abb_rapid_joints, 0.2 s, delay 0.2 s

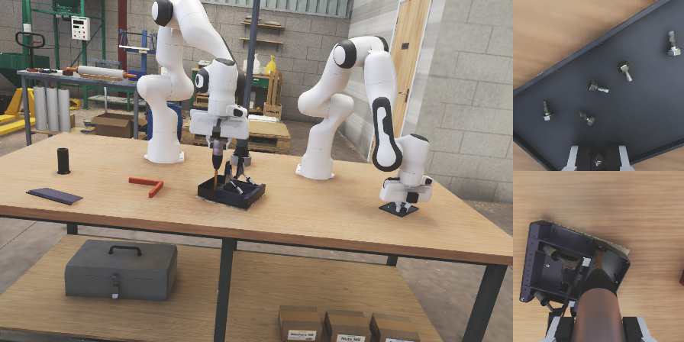R joints 37 8 -4 129 0 44 34, 511 -69 209, 1 0 -100, -1 -100 0, 37. L joints -7 30 -24 138 41 18 -53, 434 644 16, 0 0 -100, -24 97 0, 11. Camera 1781 46 527, -95 2 -30, -1 99 10
T_ROB_R: MoveAbsJ [36.7,7.6,-3.8,128.8,0.4,43.5,33.5], vmax, fine, tool0;
T_ROB_R: g_MoveTo 37.1;
T_ROB_L: MoveAbsJ [-6.7,30.3,-23.9,138.0,40.7,18.2,-52.7], vmax, fine, tool0;
T_ROB_L: g_MoveTo 10.8;

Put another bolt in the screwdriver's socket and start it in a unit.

T_ROB_R: MoveAbsJ [36.7,7.8,-3.8,129.0,0.3,43.1,33.6], vmax, fine, tool0;
T_ROB_R: g_MoveTo 27.2;
T_ROB_L: MoveAbsJ [-6.8,30.4,-23.8,137.9,40.8,18.1,-52.7], vmax, fine, tool0;
T_ROB_L: g_MoveTo 9.9;
